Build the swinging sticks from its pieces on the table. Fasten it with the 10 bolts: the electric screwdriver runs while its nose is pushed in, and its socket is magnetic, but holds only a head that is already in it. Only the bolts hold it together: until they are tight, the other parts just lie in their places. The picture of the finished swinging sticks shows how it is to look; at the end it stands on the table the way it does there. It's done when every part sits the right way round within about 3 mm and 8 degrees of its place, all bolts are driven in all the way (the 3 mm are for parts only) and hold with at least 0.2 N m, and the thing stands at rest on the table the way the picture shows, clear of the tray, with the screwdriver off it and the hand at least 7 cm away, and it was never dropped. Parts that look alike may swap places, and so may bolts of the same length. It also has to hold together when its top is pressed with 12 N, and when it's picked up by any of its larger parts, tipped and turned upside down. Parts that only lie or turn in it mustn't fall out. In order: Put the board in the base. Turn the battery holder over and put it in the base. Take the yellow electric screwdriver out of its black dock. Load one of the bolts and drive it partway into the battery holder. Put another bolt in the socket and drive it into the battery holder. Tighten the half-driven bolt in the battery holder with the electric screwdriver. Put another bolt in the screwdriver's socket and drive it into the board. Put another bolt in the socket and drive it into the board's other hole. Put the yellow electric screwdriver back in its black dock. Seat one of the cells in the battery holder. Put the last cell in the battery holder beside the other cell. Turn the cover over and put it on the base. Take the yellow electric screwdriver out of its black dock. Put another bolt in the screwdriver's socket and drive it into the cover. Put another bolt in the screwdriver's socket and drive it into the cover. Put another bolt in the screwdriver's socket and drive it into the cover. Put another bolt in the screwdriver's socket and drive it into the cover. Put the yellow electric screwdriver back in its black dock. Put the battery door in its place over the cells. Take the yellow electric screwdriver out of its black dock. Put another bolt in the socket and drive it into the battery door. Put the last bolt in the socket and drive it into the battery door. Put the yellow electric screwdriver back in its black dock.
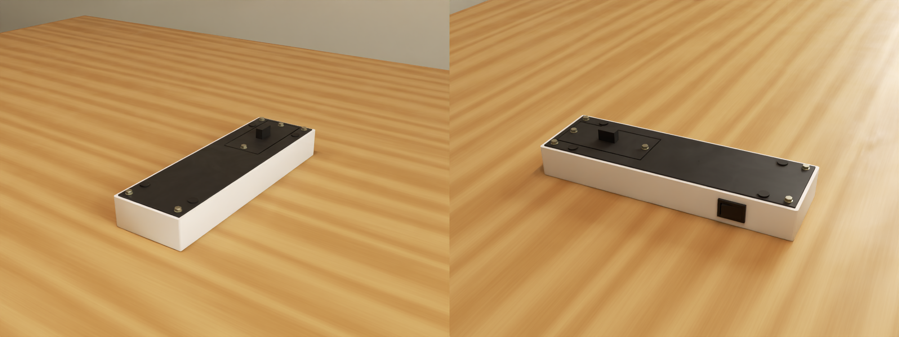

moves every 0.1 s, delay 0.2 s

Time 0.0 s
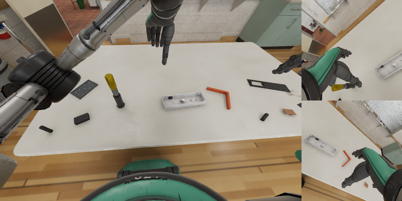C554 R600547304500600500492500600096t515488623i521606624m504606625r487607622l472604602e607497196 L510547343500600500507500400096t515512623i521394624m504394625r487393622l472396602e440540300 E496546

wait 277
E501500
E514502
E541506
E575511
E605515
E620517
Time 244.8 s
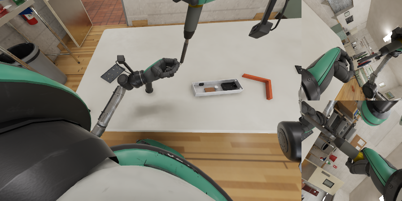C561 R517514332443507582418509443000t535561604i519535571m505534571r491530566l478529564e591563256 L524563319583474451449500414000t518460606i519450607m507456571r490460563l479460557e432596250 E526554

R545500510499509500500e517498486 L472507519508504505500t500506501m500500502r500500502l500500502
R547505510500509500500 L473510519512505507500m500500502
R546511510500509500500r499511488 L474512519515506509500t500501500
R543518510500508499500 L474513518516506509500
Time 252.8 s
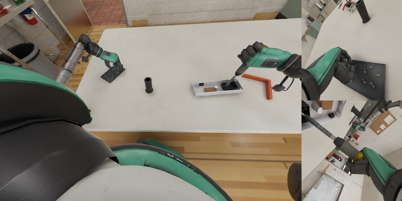C561 R601572351492507599401509492000t535561604i520535571m506534571r491530566l479529564e597577231 L440617378503600500400503497002t518465606i519441608m506456574r490460566l479461560e410568298 E526554

Rm499508486
hold
Rl499510483
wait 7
Ri500509487r499511487
hold
hold
hold
hold
hold
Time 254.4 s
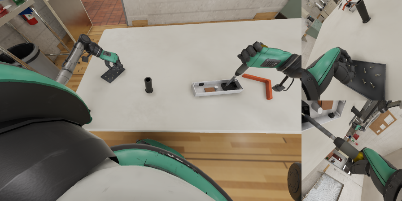C561 R601572351492507599401509492000t535561604i519535571m506534571r491530566l479529564e597577231 L440617378503600500400503497002t518465606i519441608m506456574r490460566l479461560e410568298 E526554

hold
hold
hold
hold
Ri501509486
hold
Rr498511488
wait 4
Rr499511488
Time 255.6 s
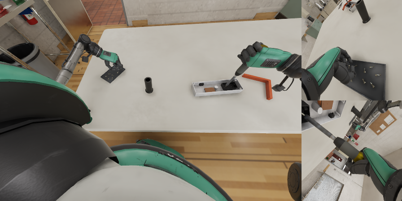C561 R601572351492507599401509492000t535561604i520535571m506534571r491530566l479529564e597577231 L440617378503600500400503497002t518465606i519441608m506456574r490460566l479461560e410568298 E526554

hold
R500500500
R501501500
R501502500
R501503500
R500503499e502499498
R500503499
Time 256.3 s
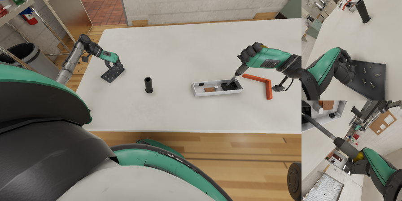C561 R601572351492507599401509492000t535561604i520535571m506534571r491530566l479529564e597577231 L440617378503600500400503497002t518465606i519441608m506456574r490460566l479461560e410568298 E526554

hold
R500501500
R500501500
hold
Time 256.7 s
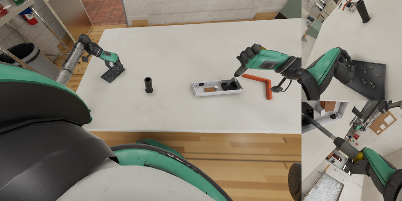C561 R601574351492507599401509492000t535561604i520535571m506534571r491530566l479529564e597577231 L440617378503600500400503497002t518465606i519441608m506456574r490460566l479461560e410568298 E526554

R500500500r498511488
hold
R499500500
hold
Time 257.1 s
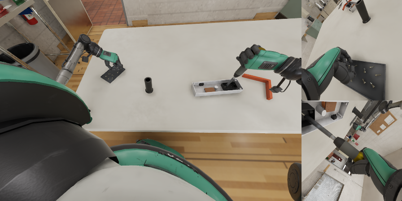C561 R601575351492507599401509492000t535561604i520535571m506534571r491530566l479529564e597577231 L440617378503600500400503497002t518465606i519441608m506456574r490460566l479461560e410568298 E526554

R500500499
R500501499
hold
R500501500
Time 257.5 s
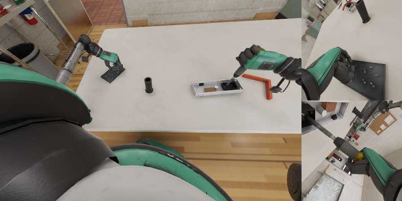C561 R601575351492507599401509492000t535561604i520535571m506534571r491530566l479529564e597578231 L440617378503600500400503497002t518465606i519441608m506456574r490460566l479461560e410568298 E526554

R500501500
hold
R500501499l500510483
hold
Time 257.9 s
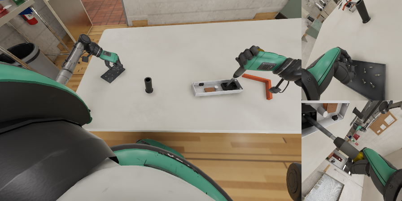C561 R601576351492507599401509492000t535561604i520535571m506534571r491530566l479529564e596578231 L440617378503600500400503497002t518465606i519441608m506456574r490460566l479461560e410568298 E526554

R500499500
hold
Rr499511488
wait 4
Rm499508486
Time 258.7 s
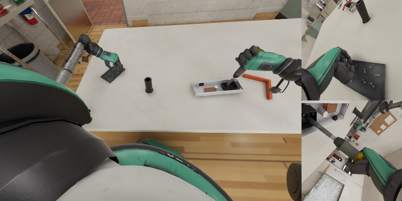C561 R601576351492507599401509492000t535561604i520535571m505534571r491530566l479529564e596578231 L440617378503600500400503497002t518465606i519441608m506456574r490460566l479461560e410568298 E526554

R500500500
R500502500
R500503501
R499504501l499510484
hold
R500504501
Rr498511488
hold
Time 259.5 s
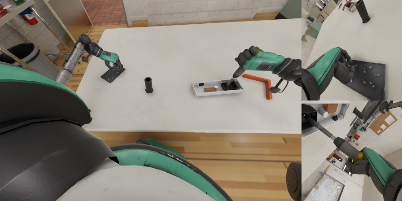C561 R601576352492508599401509492000t535561604i520535571m505534571r491530566l478529564e597578232 L440617378503600501400503497002t518465606i519441608m506456574r490460566l479461560e410568299 E526554

R500504501
hold
hold
R499504500i501508486
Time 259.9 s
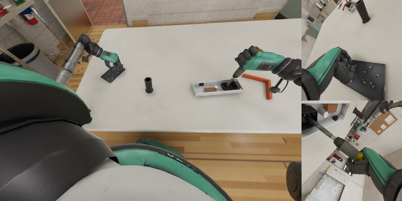C561 R601577352492509599401509492000t535561604i520535571m505534571r491530566l478529564e597577232 L440617378503600501400503497002t518465606i519441608m506456574r490460566l479461560e410568299 E526554

hold
R500504499l499510483
hold
R501504500r499511488
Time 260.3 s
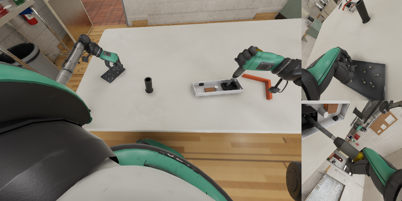C561 R601577352493509599401509492000t535561604i520535571m505534571r491530566l478529564e597577232 L440617378503600501400503497002t518465606i519441608m506456574r490460566l479461560e410568299 E526554

R500505501
hold
Rl500510483
hold
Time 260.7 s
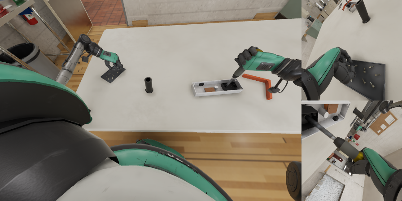C561 R601577352492509599401509492000t535561604i520535571m505534571r491530566l478529564e597577232 L440617378503600501400503497002t518465606i519441608m506456574r490460566l479461560e410568299 E526554

hold
hold
hold
hold
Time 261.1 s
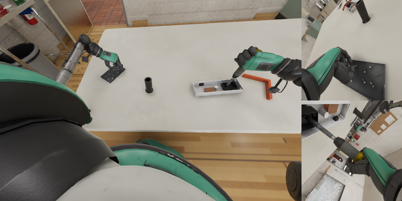C561 R601577352492509599401509492000t535561604i520535571m505534571r491530566l479529564e596577232 L440617378503600501400503497002t518465606i519441608m506456574r490460566l479461560e410568299 E526554

hold
Re475514512
R500503499
R500501499
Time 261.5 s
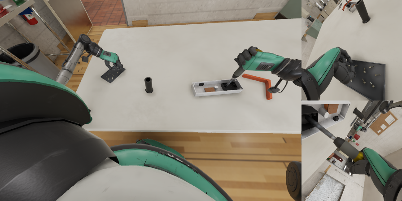C561 R601577352492509599401509492000t535561604i520535571m505534571r491530566l479529564e596577232 L440617378503600501400503497002t518465606i519441608m506456574r490460566l479461560e410568299 E526554

R501497498
hold
hold
hold
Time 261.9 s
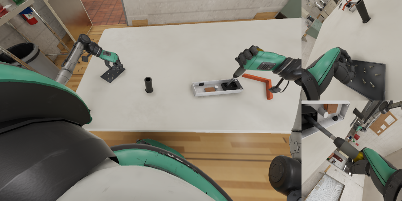C561 R601576352492508599401509492000t535561604i520535571m505535571r491530566l479529564e591580235 L440617378503600500400503497002t518465606i519441608m506456574r490460566l479461560e410568298 E526554

hold
hold
R500500500
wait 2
Rr498511488
Rl499509483
Rm500508486
hold
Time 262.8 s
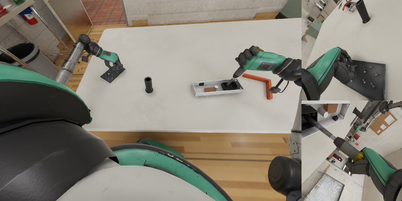C561 R601576352492508599401509492000t535561604i520535571m505534570r491530566l479529564e591581235 L440617378503600500400503497002t518465606i519441608m506456574r490460566l479461560e410568298 E526554

hold
hold
hold
hold
hold
hold
hold
hold
hold
Rr499511488
hold
Rl500510482
Rm499508486
hold
hold
hold
hold
hold
hold
hold
hold
Ri500508486r498511488l500510483
hold
hold
hold
Rl499510483
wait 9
Rr499511488
hold
hold
hold
hold
Ri501508486
hold
hold
hold
hold
hold
hold
hold
Rr498511488
hold
hold
hold
hold
hold
hold
hold
hold
R500501500 L500501500500501500500
R499503501499500500500 L500503500500504500500
R498506506496500499500 L500507500500506500500
R496509513491500498500 L500510500500507500500
R495511520487500497500r499511488 L500510501500506500500
R494513523484500496500l500510484 L500508501500504500500
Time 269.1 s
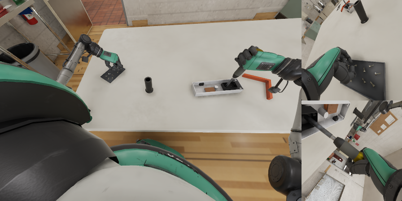C561 R601577353493510599401510492000t535561604i520535571m505534570r491530566l479529564e591580236 L440618378504600500400504501002t518465606i519441608m506456574r490460566l479461560e411568300 E526554

R494514523483500496500 L500504501
R495515522484500496500
R496512517487501497500
R498508510492501498500
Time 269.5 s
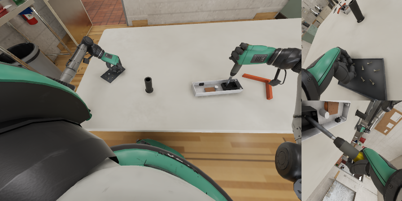C561 R599582361493531595401512489000t535561604i520535571m505534570r491530566l479529564e593572245 L440622378504600500400504507002t518465606i519441608m506456574r490460566l479461560e414567302 E526554

R499501504497500499500
R500494501
R500485499
R500473499
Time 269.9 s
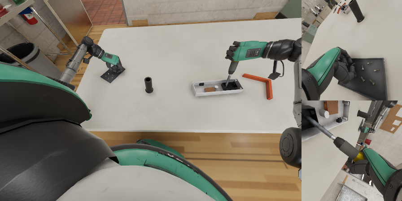C561 R598585365495544590402514487000t535561604i520535571m505534570r491530566l479529564e593566251 L440622378504600500400504507002t518465606i519441608m506456574r490460566l479461560e414567301 E526554

R500470500
R500475500
R500485500l499510484
hold
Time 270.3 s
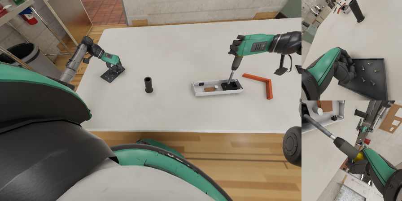C561 R598577365495543590402514488000t535561604i520535571m505534570r491530566l479529564e594564252 L440621378504600500400504507002t518465606i519441608m506456574r490460566l479461560e413567301 E526554

R500498500
L500500499
hold
hold
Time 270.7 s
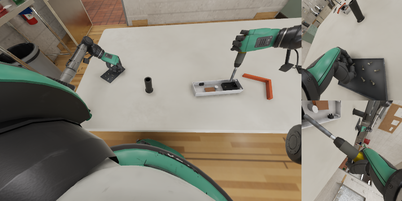C561 R598574366495543590402514488000t535561604i520535571m505534570r491530566l479529564e594563252 L440621378504600500400504507002t518465606i519441608m506456574r490460566l479461560e413567301 E526554

Rr498511488
R500499499 L500501500
L500502500
L500502500
L500501499
L500502499
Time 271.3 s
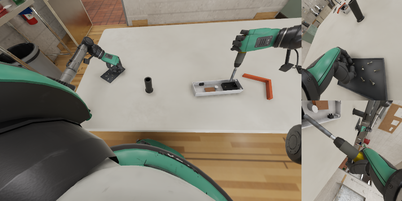C561 R598574366495543590402514488000t535561604i520535571m505534570r491530566l479529564e594563252 L440622378504600500400504507002t518465606i519441608m506456574r490460566l479461560e413567301 E526554

L500500500
hold
hold
hold
Rm500508486 Li499500500
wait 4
Rl499510483
hold
Lt500498500i500502500
Rm499508486 Lt500496500i501505500
Lt500496500
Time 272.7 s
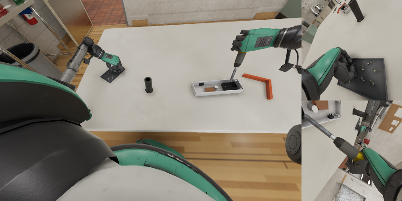C561 R598574366495543590402514488000t535561604i520535571m506534570r491530566l478529564e594563252 L440622378504600500400504507002t518465606i518441608m506456574r490460566l479461560e414568302 E526554

Li501505500
L499500499t500498500i500505500
Lt500497500
Lt500497500
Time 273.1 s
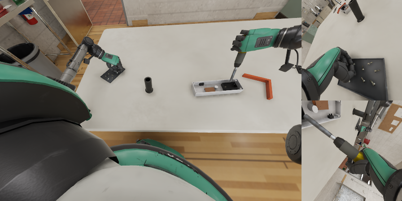C561 R598574366495543590402514488000t535561604i520535571m505534570r491530566l478529564e594563252 L440622378504600500400504507000t518461606i519446608m506456574r490460566l479461560e414568302 E526554

Rr499511488 Lt500499499i500502499m500500499l500500499
Lm500500498r500500498l500500498
Lm500500497
Lr500500497l500500498
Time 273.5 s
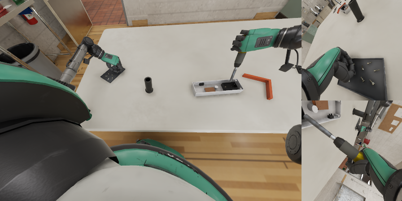C561 R598574366495543590402514488000t535561604i520535571m505534570r491530566l478529564e594563252 L440622378504600500400504507000t518461607i519447609m506457573r490460566l479461559e413568301 E526554

hold
Li500501499m500500499
Rl500510483 L500499500
L500497500
L500493500
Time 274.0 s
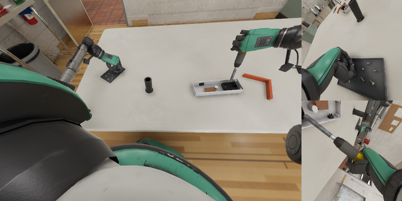C561 R598574366495543590402514488000t535561604i520535571m505534570r491530566l478529564e594563252 L440622378504600500400504507000t517461607i519448608m506457571r490460563l479461557e413568301 E526554

L500489500
L500487499
L500489499
L499493499
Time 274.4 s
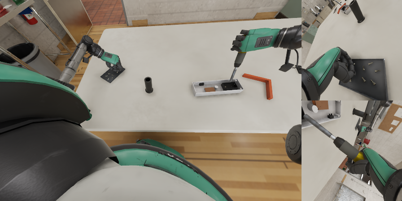C561 R598574366495543590402514488000t535561604i520535571m505534570r491530566l479529564e594563252 L440620378504600500400504507000t517461606i519448608m506456570r490460563l479461557e413567301 E526554

L499496500
hold
hold
hold
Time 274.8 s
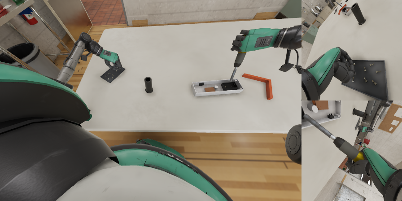C561 R598574366495543590402514488000t535561604i520535571m505534570r491530566l479529564e594563252 L440617378504600500400504507000t517461606i519448608m506456570r490460563l479461557e412566301 E526554

hold
Rl499510483
hold
L500500499
R499498499
R496495498 L501497500499500500500
R492491496500499500500 L502493500
R485484493501497501500r498511489 L508487500496498498500
R478477489502496502500 L514483500493497496500
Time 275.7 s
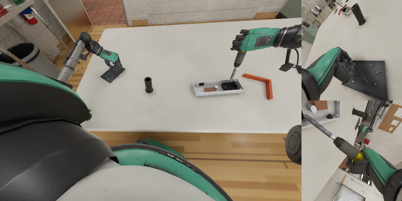C561 R597573365495542590402514487000t535561604i520535571m505534570r491530566l479529564e594564252 L440616378504600499400504507000t517461606i519448608m506456570r490460563l479461557e412566301 E526554

R471469487503495502500 L523481501489495494500
R467466485504495502500 L528482501486494493500
R465464484504494502500 L532483500485493492500
R465464484504494502500 L532483498484493492500
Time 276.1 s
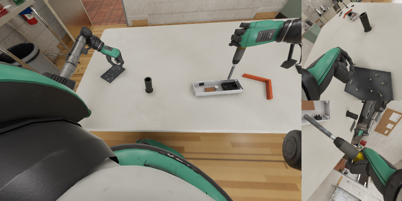C561 R589565362490539591402513484000t535561604i520535571m505534570r491530566l479529564e594567250 L445611378508599491400508503000t517461606i519448608m506456570r490460563l479461557e415565304 E526554

R464463484504494502500 L533483496484493491500
R464463483504494503500 L532483495484493491500
R464464483504494503500 L531484494484493491500
R464464484504494502500 L531484493483493491500
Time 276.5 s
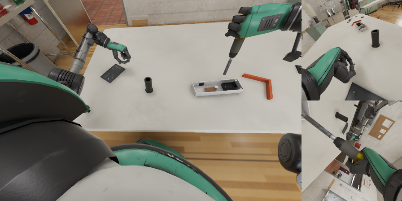C561 R573548355481532593404511476000t535561604i520535571m505534570r491530566l478529564e593569248 L461603376523592468403520488000t517461606i519448608m506456570r490460563l479461557e422565309 E526554

R464465485504494502500 L531485491483493491500
R464464485503494502500r499511488 L531485489483493492500
R463464485503494502500 L531485487484493492500
R463463484504494502500 L530484485484492491500
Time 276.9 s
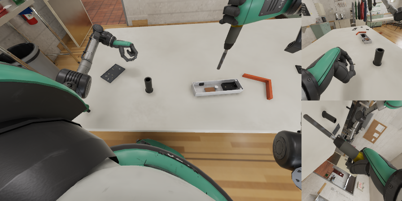C561 R560536350474526593405510470000t535561604i520535571m505534570r491530566l478529564e591569250 L472597373535581453407526475000t517461606i519448608m506456570r490460563l479461557e428567310 E526554

R465464484504494503500m500508486e502489508 L528484483484492491500
R465463484504494503500r498511488 L528485482483493491500
R466464484504494502500e502485510 L528485480483493491500
R465464485504494502500e504482510 L528485478483493491500
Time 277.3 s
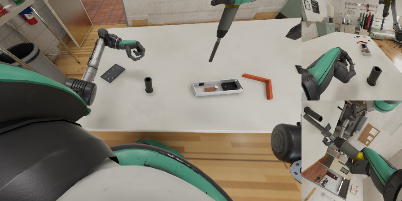C561 R543520343465520592408509463000t535561604i520536571m506534570r491530566l479529564e589566254 L486589366551562440414529458000t517461606i519448608m506456570r490460563l479461557e431574306 E526554

R465464484504494502500e505480510 L527485477484493491500
R465464483504494502500i500508486e507477509 L527485475484493491500e502521473
R468467484504495502500 L526485473483493491500
R473471487503496502500e503480509 L526485471483493491500
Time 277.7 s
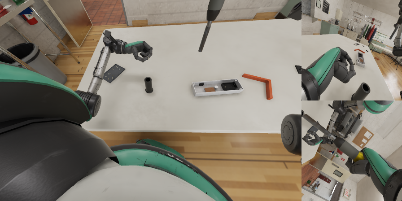C561 R528505337457513589411509456000t535561604i520536571m506534570r491530566l479529564e591559258 L498582357563540433422527443000t517461606i519448608m506456570r490460563l479461557e433583297 E526554

R479479491502496501500e504483506 L525486470483492491500
R487485494502497501500t499503499e506486502 L525486468483492491500
R494492497 L525486466483493491500t501498499
L525485464484493491500
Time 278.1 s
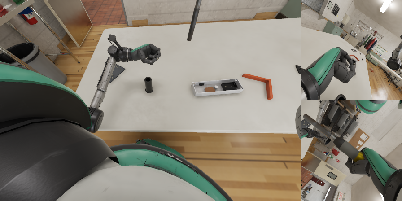C561 R518495332452508587413509451000t535561604i519536571m506534570r491530566l478529564e592551262 L509575345573516434432520430000t518461606i519448608m506456570r490460563l479461557e434591284 E526554

Rt499503498m499508486 L524485462484493491500
L523485462484493491500e498506455
L521486464485494492500e490501461
L519488467487495493500e484497468
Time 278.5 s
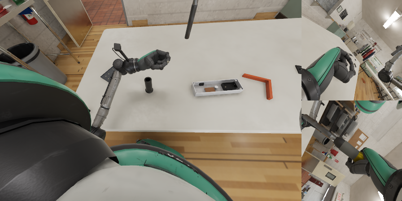C561 R517494332451507587413509451000t535562604i519536571m505534570r491530566l478529564e593549262 L519569331580492441442511420000t518461606i519448608m506456570r490460563l479461557e437596266 E526554

L514491474490496494500
L509494483493497496500
L504497492
Ri501508486 Lt500499499
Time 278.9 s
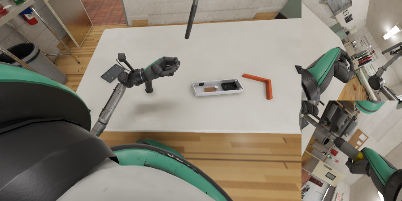C561 R517494332451507587413509451000t535562604i519536571m505534570r491530566l478529564e593549262 L526564319583476449448502415000t518461606i519448608m506456570r490460563l479461557e432596252 E526554

hold
hold
L500500499
hold
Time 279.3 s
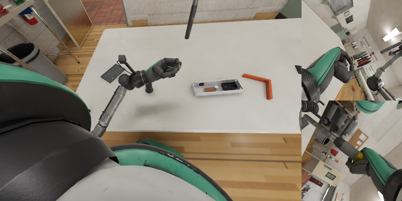C561 R517494332451507587413509451000t535562604i520536571m505534570r491530566l478529564e593549262 L526563318583474450449500414000t518461606i519448608m506456570r490460563l479461557e433596250 E526554

Rr499511489
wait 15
Rr498511488
hold
hold
Ri501508486
hold
Lt499499499
hold
hold
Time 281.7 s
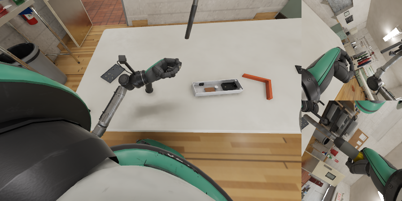C561 R517494332451507587413509451000t535562604i520536571m505534570r491530566l478529564e593549262 L526563318583474450448500414000t518461606i519448608m506456570r490460563l479461557e433596250 E526554

hold
hold
R500503499 L500500500499500499500e496499502
R499508499500498499500r499511488 L500500500499500498500
R499517500500495499500 L500500499499500497500e495499502
